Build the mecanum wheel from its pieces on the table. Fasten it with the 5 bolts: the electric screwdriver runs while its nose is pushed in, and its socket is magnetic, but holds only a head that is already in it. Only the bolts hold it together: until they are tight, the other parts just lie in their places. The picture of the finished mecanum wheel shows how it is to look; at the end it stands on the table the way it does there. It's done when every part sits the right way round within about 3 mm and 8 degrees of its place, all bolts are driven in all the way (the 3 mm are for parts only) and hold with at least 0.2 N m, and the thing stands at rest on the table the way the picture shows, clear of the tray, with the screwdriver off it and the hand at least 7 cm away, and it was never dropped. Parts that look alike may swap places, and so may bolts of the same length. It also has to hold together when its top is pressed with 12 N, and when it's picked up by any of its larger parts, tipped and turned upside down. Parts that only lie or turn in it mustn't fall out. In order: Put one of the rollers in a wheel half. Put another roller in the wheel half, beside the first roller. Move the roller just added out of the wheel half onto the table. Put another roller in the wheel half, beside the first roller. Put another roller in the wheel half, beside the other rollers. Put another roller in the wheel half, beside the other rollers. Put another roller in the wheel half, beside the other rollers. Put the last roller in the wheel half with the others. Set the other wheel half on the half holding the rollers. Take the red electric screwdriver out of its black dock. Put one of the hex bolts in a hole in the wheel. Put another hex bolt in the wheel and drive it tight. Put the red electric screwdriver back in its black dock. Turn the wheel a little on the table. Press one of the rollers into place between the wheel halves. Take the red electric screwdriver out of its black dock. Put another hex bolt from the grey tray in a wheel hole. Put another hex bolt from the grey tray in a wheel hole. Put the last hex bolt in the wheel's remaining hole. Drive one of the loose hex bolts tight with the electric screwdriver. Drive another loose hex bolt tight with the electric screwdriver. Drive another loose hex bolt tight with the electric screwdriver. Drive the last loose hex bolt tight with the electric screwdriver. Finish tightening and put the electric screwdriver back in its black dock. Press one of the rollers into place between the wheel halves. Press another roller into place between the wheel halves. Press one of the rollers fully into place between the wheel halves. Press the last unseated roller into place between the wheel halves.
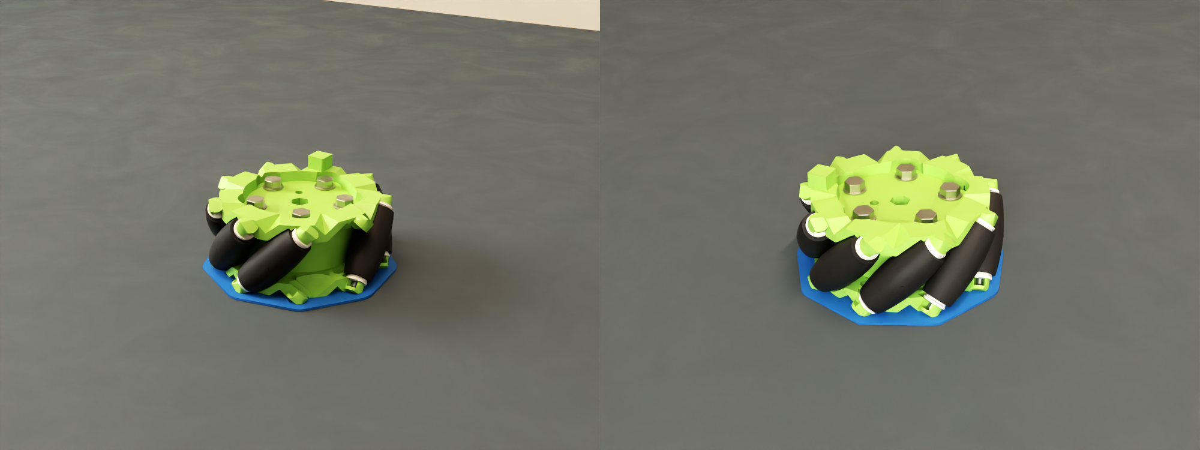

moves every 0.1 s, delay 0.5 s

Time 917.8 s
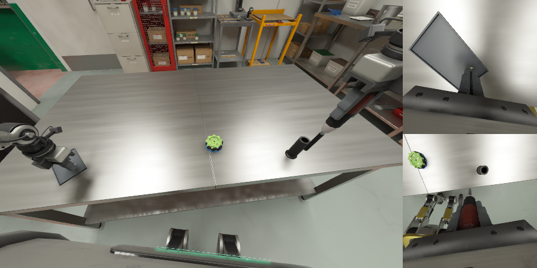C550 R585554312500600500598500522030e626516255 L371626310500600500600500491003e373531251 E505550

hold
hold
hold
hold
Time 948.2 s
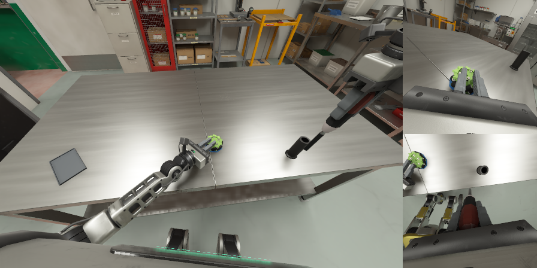C550 R585554312500600500597500522030e626516255 L514617340570513570571495430015e428600248 E505550

hold
hold
hold
hold
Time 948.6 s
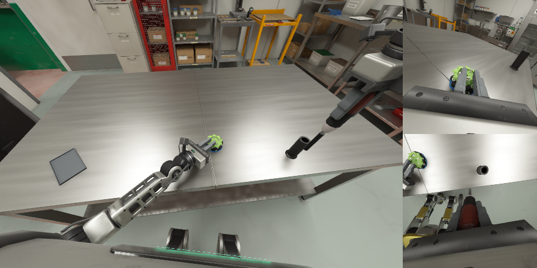C550 R585554312500600500597500522030e626516255 L514617340570513570571495430015e428600248 E505550

hold
hold
hold
hold
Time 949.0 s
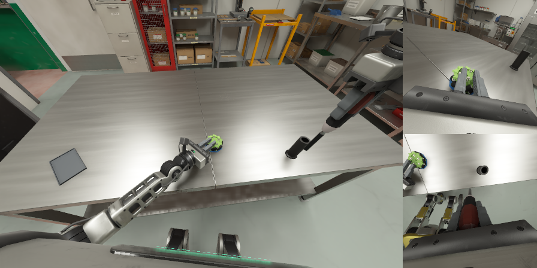C550 R585554312500600500597500522030e626516255 L514617340570513570571495430015e428600248 E505550

hold
hold
hold
hold
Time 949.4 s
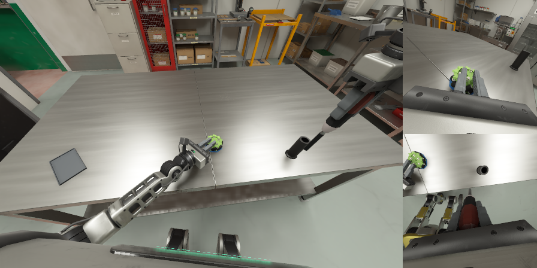C550 R585554312500600500597500522030e626516255 L514617340570513570571495430015e428600248 E505550

hold
hold
hold
hold
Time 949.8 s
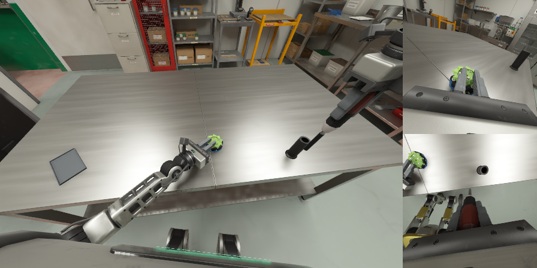C550 R585554312500600500597500522030e626516255 L514617340570513570571495430015e428600248 E505550

hold
hold
hold
hold
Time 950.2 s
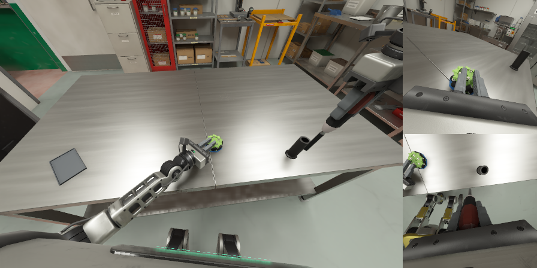C550 R585554312500600500597500522030e626516255 L514617340570513570571495430015e428600248 E505550

hold
hold
hold
hold
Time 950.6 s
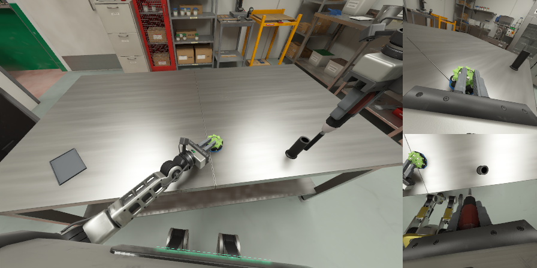C550 R585554312500600500597500522030e626516255 L514617340570513570571495430015e428600248 E505550

hold
hold
hold
L500499500
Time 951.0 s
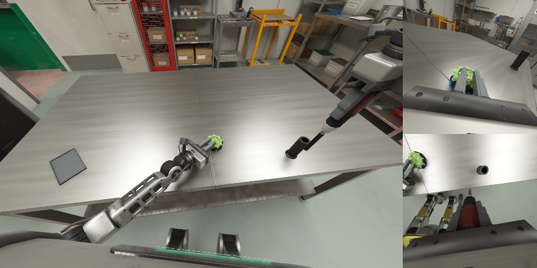C550 R585554312500600500597500522030e626516255 L514617340570513570571495430015e428600248 E505550

L500497500
L500494500500500500503
L499491499500502500500
L498489499500504501490
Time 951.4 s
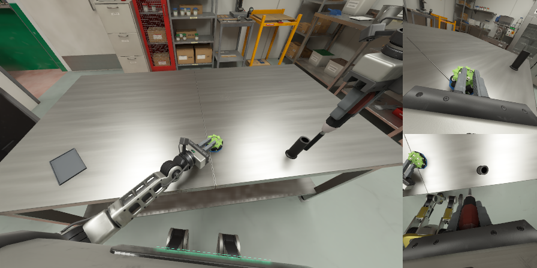C550 R585554312500600500598500522030e626516255 L514617340570513570571495430015e428600248 E505550

L496490499500509503500
L496493498500513504494
L494501499500513504500
L494508499499513504500
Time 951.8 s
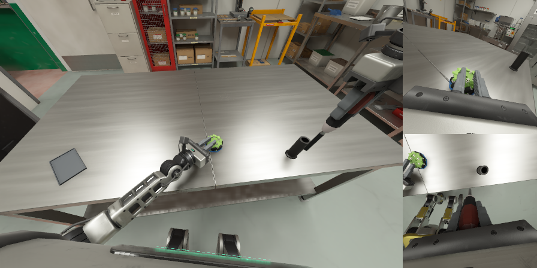C550 R585554312500600500598500522030e626516255 L514615340570513570571495430018e428600247 E505550

L493513500499510504500
L492514501500505503500
L496512499
L499508499500501501500
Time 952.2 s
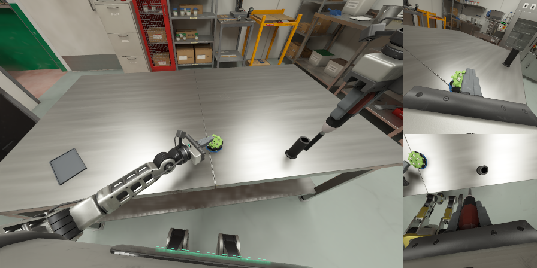C550 R585554312500600500597500522030e626516255 L512611339579516560561498421000e418595256 E505550

L500504500
L501502500
L500501500
L500501500
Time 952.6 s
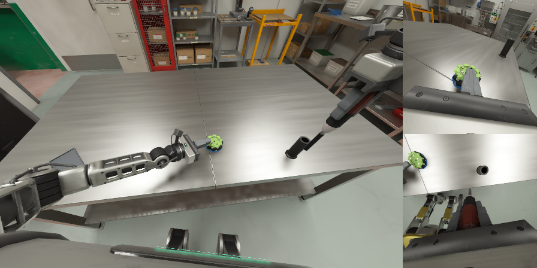C550 R585554312500600500597500522030e626516255 L510617339584520550551500414000e406579276 E505550

hold
hold
hold
hold
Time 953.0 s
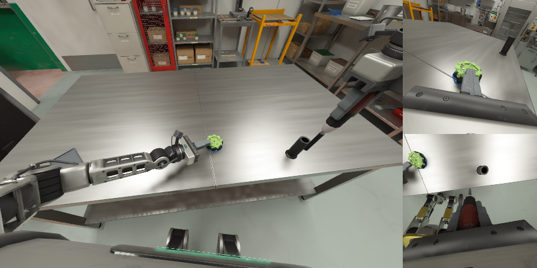C550 R585554312500600500597500522030e626516255 L510618339584521550551500414000e407578277 E505550

hold
hold
hold
hold
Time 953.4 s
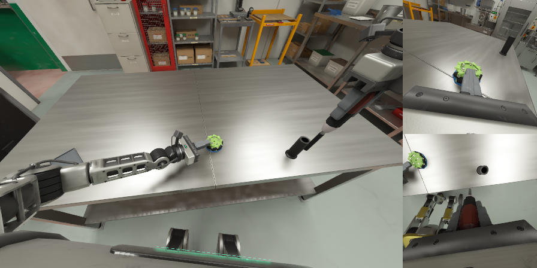C550 R585554312500600500597500522030e626516255 L510619339584521550551500414000e407578277 E505550

hold
hold
hold
hold
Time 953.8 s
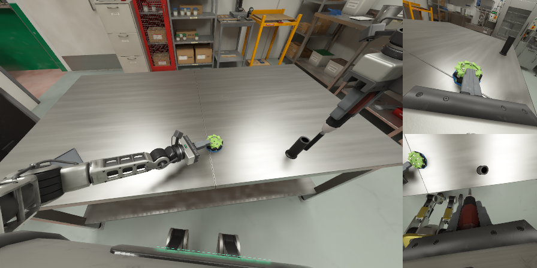C550 R585554312500600500597500522030e626516255 L510619339584521550551500414000e407578277 E505550

R497500502
R492501504
R484503508500501500500
R476506513
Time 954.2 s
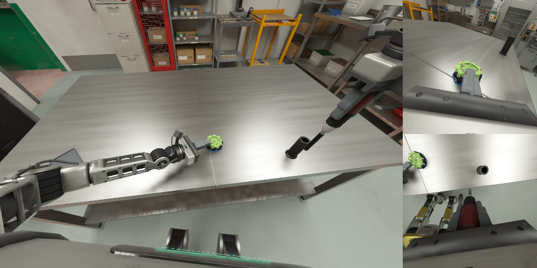C550 R585554312500600500597500522030e626516255 L510619339584521550551500414000e407578277 E505550

R468508517500501500500
R461509520500502500500
R458509521
R459508521500502500500e475493533
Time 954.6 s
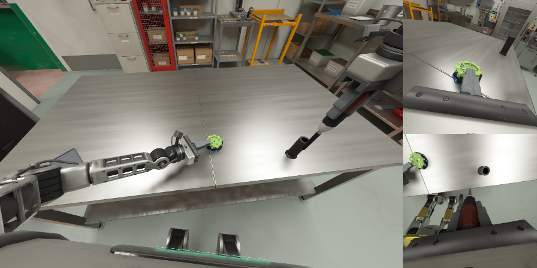C550 R583555313500600500598500522030e626516256 L510619339584521550551500414000e407578277 E505550

R460509522
R459510523501502501500
R458511523
R458510522500502500500
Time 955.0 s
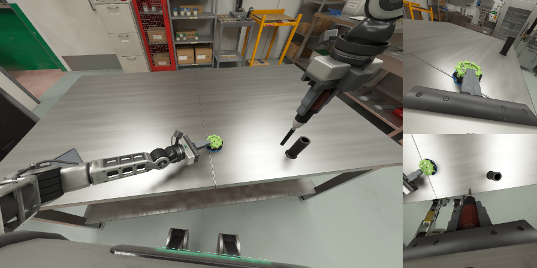C550 R568559321501600500598500520030e620514268 L510619339584521550551500414000e407578277 E505550

R459510521500502500500e463499527
R459510521
R460510521501501500500
R460509522501502500500
